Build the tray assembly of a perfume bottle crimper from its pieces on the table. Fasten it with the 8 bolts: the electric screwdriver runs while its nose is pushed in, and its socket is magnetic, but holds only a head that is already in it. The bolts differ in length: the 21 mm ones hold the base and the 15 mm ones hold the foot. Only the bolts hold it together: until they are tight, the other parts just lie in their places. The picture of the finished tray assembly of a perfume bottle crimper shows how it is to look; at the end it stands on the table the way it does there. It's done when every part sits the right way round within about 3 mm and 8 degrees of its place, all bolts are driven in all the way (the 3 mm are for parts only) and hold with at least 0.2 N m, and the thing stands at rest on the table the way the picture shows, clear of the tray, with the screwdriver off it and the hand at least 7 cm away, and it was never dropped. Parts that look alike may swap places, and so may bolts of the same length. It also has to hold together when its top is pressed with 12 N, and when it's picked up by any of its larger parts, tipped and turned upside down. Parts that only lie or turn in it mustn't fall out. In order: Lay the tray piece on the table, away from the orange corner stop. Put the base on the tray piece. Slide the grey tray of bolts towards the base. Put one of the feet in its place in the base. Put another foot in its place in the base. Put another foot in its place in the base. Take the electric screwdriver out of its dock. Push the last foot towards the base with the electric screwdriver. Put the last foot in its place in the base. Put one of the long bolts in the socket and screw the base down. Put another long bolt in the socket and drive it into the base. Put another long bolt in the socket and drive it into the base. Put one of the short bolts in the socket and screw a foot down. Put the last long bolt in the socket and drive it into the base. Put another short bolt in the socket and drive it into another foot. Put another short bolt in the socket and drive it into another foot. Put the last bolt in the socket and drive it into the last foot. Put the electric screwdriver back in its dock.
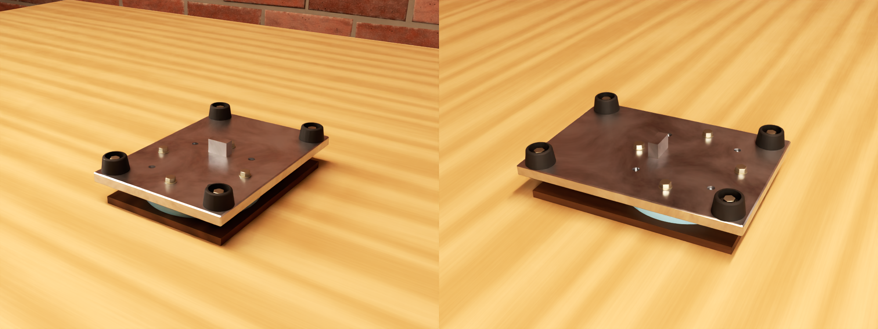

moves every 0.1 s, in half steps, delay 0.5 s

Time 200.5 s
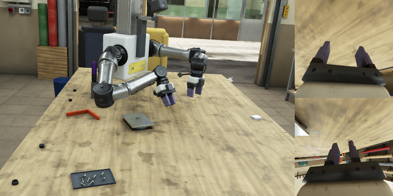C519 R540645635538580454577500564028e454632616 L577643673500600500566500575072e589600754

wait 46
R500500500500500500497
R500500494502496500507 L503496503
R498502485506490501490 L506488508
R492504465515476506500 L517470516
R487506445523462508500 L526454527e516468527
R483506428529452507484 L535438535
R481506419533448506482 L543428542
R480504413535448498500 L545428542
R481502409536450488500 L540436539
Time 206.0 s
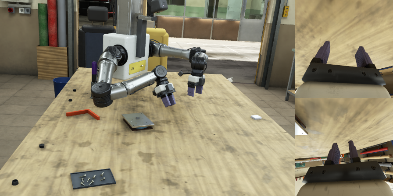C519 R540645631540583462571498571024e449629615 L578640675500600500566500575072e590598756

R480502404532456479500 L528450530
R483500403531464468500 L518468519
R482502405528474462500 L508484508
R485500403523484456500 L503494503
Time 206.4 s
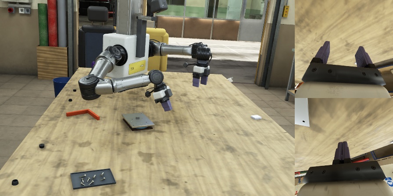C519 R535646614544590498542482589000e435621614 L587626683500600500566500575072e594590764

R483500401518494451500
R484500399513504450500
R485500395506516450500
R485500393500526451500
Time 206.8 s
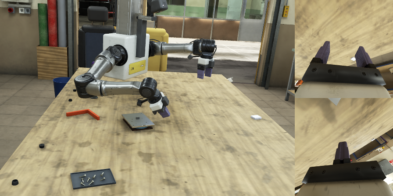C519 R531646593558575530511456589000e433621615 L591618688500600500566500575072e596587768

R486500389495536455500
R486502389490544465500
R485502387486552472500
R482502388482560479500
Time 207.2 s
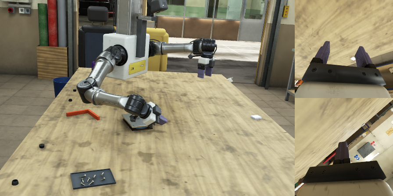C519 R527646572581547535494447584000e437629616 L591618688500600500566500575072e596587768

R482502390481562485500
R479502394481562487500 L500500500
R471504400483564492500
R459506409485566501500
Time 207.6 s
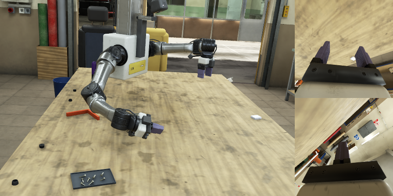C519 R523647548597522505506452588000e443634617 L591618688500600500566500575072e596587768

R446506429489562510500
R436504449496552516500
R437504464500546518500
R456502477501532515500
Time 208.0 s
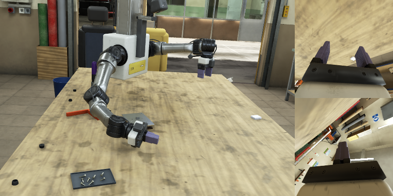C519 R518648526591511460541461583000e446638619 L591618688500600500566500575072e595587768

R478500490500516508500
R485502494503508505500
R492502498503506505500
R497500497503506505500
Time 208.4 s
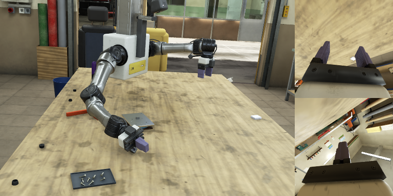C519 R505650515567517428573470561000e437633618 L591618688500600500566500575072e596587768

R491500494503506505500
R475504492502508507500
R475508494502508507500
R481506495503508505500
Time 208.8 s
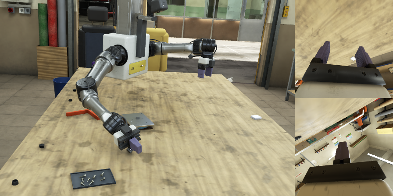C519 R502650513559521422580473554000e433624616 L591618688500600500566500575072e596587768

R483506494503508505500
R481504493502508507500
R483504494502508507500
R485502494505508505500
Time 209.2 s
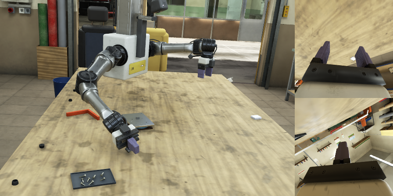C519 R498650512554524419584476549000e433615614 L591618688500600500566500575072e596587768

R481506493506510508500
R470508488507514512500
R463508485510516517500
R457508483512518517500
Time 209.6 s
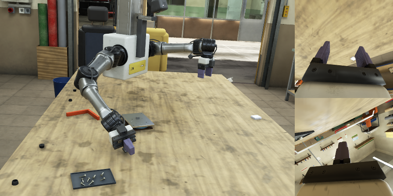C519 R494651510548527417587478543000e433610613 L591618688500600500566500575072e595587768

R455508483513520515500e526466496
R454508485513520515500e519480497
R456510487512518517500e515492498
R460510488512516517500e515498498
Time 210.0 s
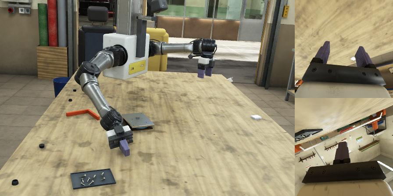C519 R489652508538536415593483534000e436603612 L591618688500600500566500575072e596587768

R460508488513516515500e517502498
R466510489511514513500
R479516493508510508500
R490520498505506505500e511516499
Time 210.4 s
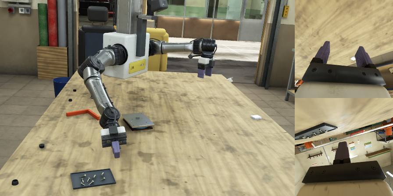C519 R480653505521547414598492520000e440598611 L591618688500600500566500575072e596586768

hold
hold
hold
hold
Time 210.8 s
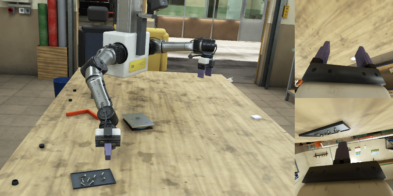C519 R473656503509555417599500510000e444599611 L591618688500600500566500575072e596585768

hold
R500502500
hold
hold
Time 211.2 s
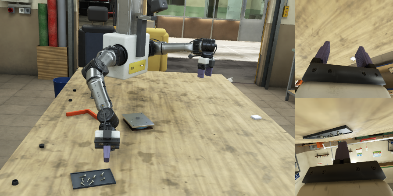C519 R472657503507555417600501509000e444600611 L591618688500600500566500575072e596586768

hold
hold
hold
hold
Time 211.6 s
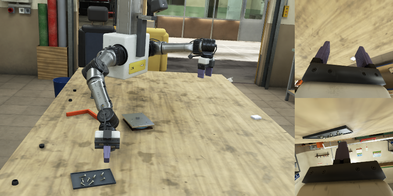C519 R472657503507555417600501509000e445600611 L591618688500600500566500575072e596586768

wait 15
R500508494498500500500
R500520490494500499500
R501530486492500498500e527542500
R501534486494500500500
R500530490496500501500
R501520496
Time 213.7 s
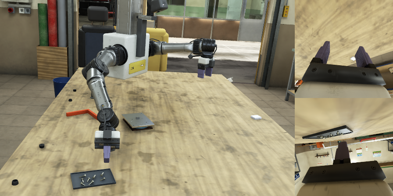C519 R472658502507555417600500509000e445601611 L591618688500600500566500575072e596586768

hold
hold
R500502500
hold
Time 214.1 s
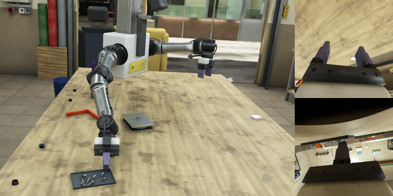C519 R473664500507551414600501509000e452610611 L591618688500600500566500575072e596586768

hold
hold
hold
hold
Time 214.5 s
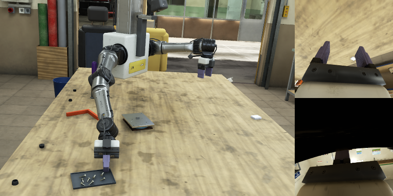C519 R472665499507551414600501509000e452611611 L591618688500600500566500575072e596586768

R501508502
R501512502
R501514502
R500516506
hold
R500518510
R501518515504500501500
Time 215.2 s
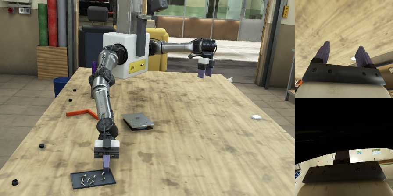C519 R473665499507550414600500509000e453611611 L591618688500600500566500575072e596586768

R503520519
R510520525506498501500
R517520533508496502500
R521520540510496500500
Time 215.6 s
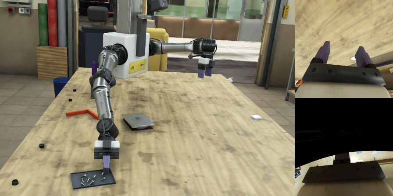C519 R473665498508550414600500509000e454612611 L591618687500600500566500575072e596586768

R530520547510496500500
R546522557512492501500
R558522566515490499500
R566524568515490499500
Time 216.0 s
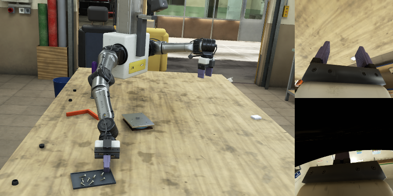C519 R474665500508551414600500509000e450609611 L591618687500600500566500575072e596586768

R569526569515490499500
R568526566516488500500
R571528569516486500500
R572528574516486500500
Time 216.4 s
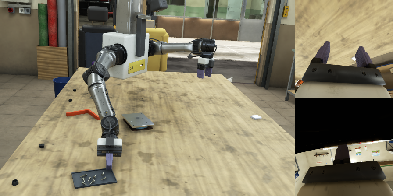C519 R477665505509554417599502511000e444604611 L590618686500600500567500575072e596586768

R572526574516486500500
R570526573516488500500
R569526571516488500500
R569526573516486500500
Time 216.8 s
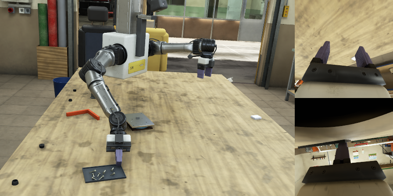C519 R486665513512560421599502516000e441601611 L590618686500600499567500575072e596586768

R569524573516486500500
R566524574516486502500
R564524574516488502500
R562524573514488501500
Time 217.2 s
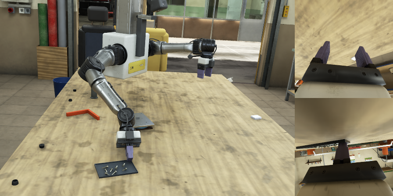C519 R496665523515566426598502522000e441599611 L591618686500600500566500575072e596586768

R562524573514486501500
R560524573516486502500
R560524573516488502500
R560524573514488501500
